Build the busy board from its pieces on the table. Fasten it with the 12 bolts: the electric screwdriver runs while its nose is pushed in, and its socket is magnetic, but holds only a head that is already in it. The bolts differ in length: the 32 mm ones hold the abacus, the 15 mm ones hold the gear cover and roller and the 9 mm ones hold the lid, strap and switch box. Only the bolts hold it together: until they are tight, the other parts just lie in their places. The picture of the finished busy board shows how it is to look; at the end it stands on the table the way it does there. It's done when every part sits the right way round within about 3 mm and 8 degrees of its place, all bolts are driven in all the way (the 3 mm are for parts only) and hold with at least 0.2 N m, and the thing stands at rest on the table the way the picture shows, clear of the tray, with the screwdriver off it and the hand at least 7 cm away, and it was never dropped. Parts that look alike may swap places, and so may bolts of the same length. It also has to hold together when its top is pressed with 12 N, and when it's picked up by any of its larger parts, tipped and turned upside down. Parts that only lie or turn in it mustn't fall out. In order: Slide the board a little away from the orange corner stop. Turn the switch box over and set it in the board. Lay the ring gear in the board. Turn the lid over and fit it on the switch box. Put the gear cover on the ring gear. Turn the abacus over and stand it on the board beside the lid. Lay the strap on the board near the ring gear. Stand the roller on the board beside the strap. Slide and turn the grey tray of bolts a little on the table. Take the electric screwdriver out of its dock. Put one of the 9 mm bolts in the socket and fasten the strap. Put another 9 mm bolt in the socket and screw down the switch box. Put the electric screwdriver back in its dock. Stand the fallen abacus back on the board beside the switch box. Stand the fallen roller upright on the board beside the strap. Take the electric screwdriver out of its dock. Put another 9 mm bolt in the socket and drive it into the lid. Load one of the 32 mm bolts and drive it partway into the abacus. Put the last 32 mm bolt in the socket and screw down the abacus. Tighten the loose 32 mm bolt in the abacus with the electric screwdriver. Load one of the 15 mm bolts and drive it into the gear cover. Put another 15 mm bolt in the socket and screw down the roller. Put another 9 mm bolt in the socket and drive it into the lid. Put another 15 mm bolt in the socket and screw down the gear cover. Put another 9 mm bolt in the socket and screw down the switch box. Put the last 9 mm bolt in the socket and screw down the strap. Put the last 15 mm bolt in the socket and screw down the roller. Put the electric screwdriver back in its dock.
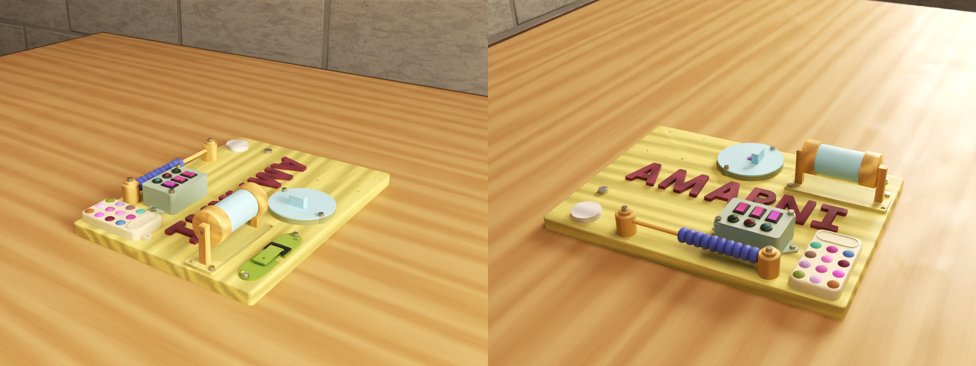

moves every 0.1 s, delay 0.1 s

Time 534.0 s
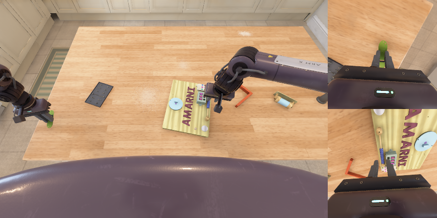C562 R561652346505597523402500522023e616559290 L367666322503599490403500477013e378560266 E500562

B500489500
R502500499 B500478500
B500466501
B500455501
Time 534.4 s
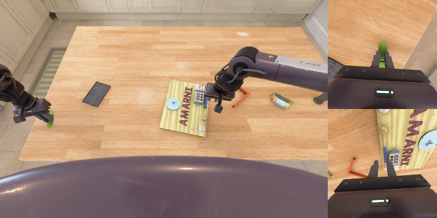C562 R563652346506597523402500522023e617559290 L368666322503599490403501477013e378560266 E500562

B500447500
B500441500
B500437501
B500436501
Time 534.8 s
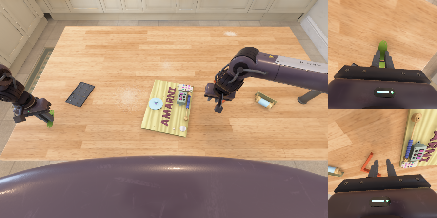C562 R562652345505597523402500522023e613559290 L367666322502600490403500477013e375559266 E500562

B500437501
B500440501
B500445500
B500452500
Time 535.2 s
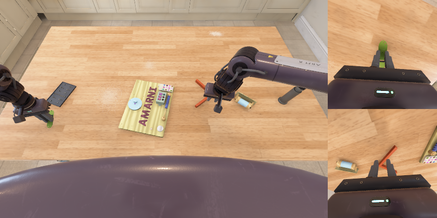C562 R561652346505597523402500522023e612559290 L367666322502600490403500477013e374560266 E500562

B500461501
B500471501
B500483500
hold
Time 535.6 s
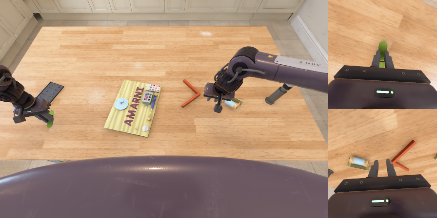C562 R561652346505597523402500522023e614559290 L366665322502600490403500477013e376560266 E500562

hold
hold
hold
hold
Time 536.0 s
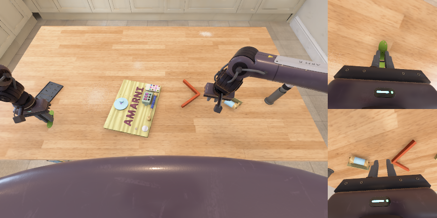C562 R562652346505597523402500521023e617559290 L367666322503599490403500477013e379560267 E500562

hold
hold
hold
hold
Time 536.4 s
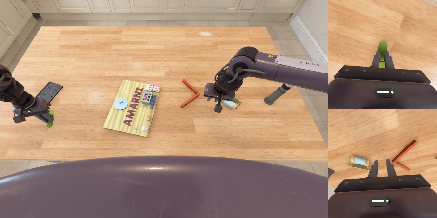C562 R561652346505597523402500522023e616559290 L367666322502600490403500477013e378560266 E500562

hold
hold
hold
hold
hold
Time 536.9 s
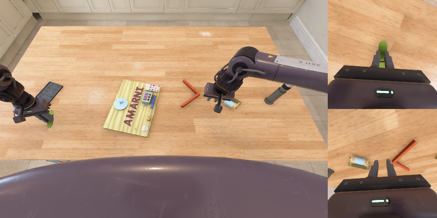C562 R561652346505597523402500522023e616559290 L367666322503599490403500477013e378560267 E500562

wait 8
L502499500500502500500
L506499503501506500500
L511499506501512499500
L516498510502519498500
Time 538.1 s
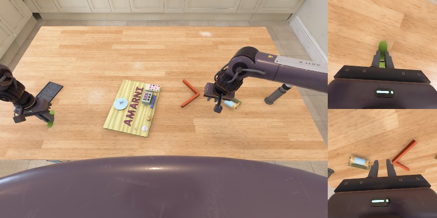C562 R561652346505597523402500522023e616559290 L368666323502600491402501481013e378560267 E500562

L520498513502526498500
L525498516502531498500
L527498518503534497500
L527497518503534497500
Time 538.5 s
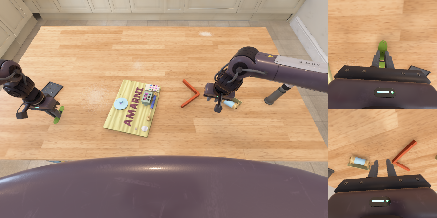C562 R561652346505597523402500522023e616559290 L376666329502600492402504518013e380560270 E500562

L527497517503534498500
L528497518503534499500e509498517
L529498518503535499500
L529498518503535498500
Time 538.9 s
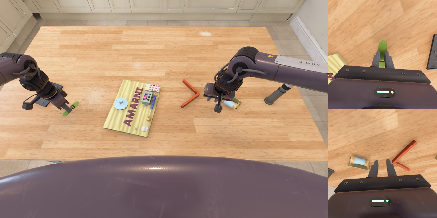C562 R561652345505597523402500522023e616559290 L387665337503600495425505566013e383559276 E500562

L528499518503534499500
L528499518503534499500
L528499517503534499500e514497520
L527499517503534500500
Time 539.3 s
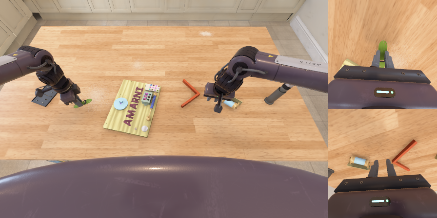C562 R561652345505597523402500522023e616559290 L399665346503600498469503595013e387559283 E500562

L526498518504534500500
L527499518504535500500
L527499517503535501500
L527499517503534501500
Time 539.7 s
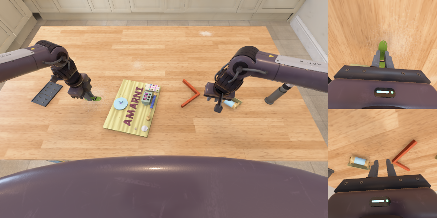C562 R561652345505597523402500522023e616559290 L410664354503600501521498598013e392558290 E500562

L526498517503534501500
L526498517503534501500
L526498518503534502500e525495520
L527498518503535502500
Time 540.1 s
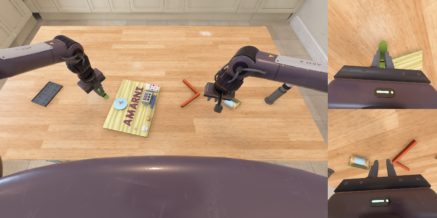C562 R561652345505597523402500522023e616559290 L422664363503600504567495574013e400557298 E500562

L527497518504535502500
L527498518504534502500
L528499517503533502500
L527499517503533503500
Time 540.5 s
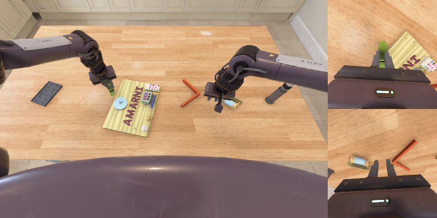C562 R561651345505597523402500522023e616558290 L434663371503600507595495529013e410554305 E500562

L524501515503530503500e528506512
L519505511502523502500
L512509505502516501500
L506511502502509501500e513514503
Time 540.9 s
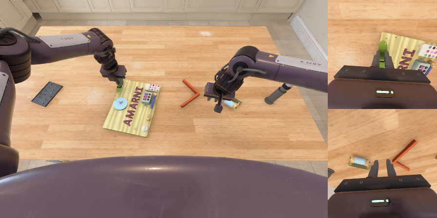C562 R561652345505597523402500522023e616559290 L444665378502600509599499486013e421556310 E500562

L501512500
L499510499
L499506499500500500500
hold
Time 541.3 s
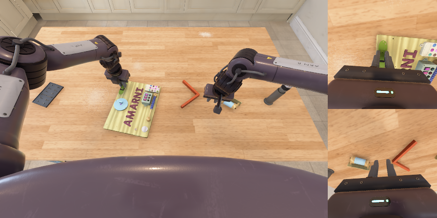C562 R561654345505597523402500522023e616560290 L446672380502599510598500478013e425562310 E500562

L500500498
hold
hold
hold
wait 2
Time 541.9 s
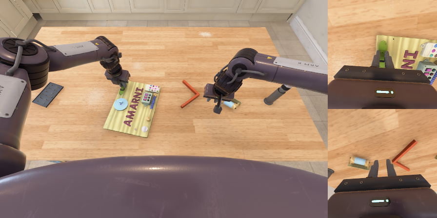C562 R561653345505597523402500522023e616559290 L446672380502599510598500478013e425562310 E500562

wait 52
L499500498
L498501498
L498502498
L498502498
hold
